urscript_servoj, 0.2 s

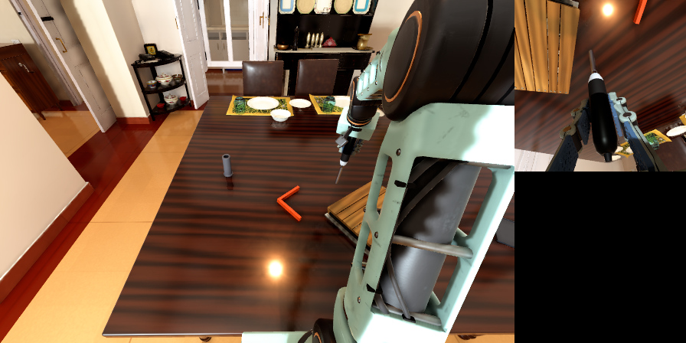R joints 5 17 -13 101 -5 34 17, 596 -194 280, 43 -25 -87, 49 87 0, 29. Torso joints 303. Base. Camera 5 135 688, 75 -1 -66, -1 -100 0
servoj([0.0852, 0.2953, -0.2270, 1.7548, -0.0893, 0.5956, 0.2881])
rq_move(201)
set_torso([0.303])
set_base([0.000, 0.000, 0.0000])

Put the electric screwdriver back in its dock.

servoj([0.0543, 0.3016, -0.1738, 1.7309, -0.0744, 0.6077, 0.2432])
rq_move(254)
